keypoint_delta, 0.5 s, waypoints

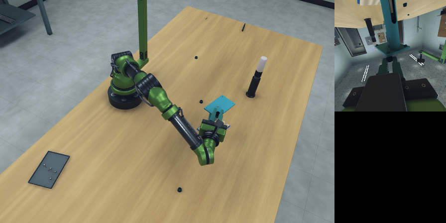R 239 799 735, 32 1 95, -95 1 32, 16. Camera 1724, 3 74 68, 100 -4 0

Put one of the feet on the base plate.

R500505501496501502504501498
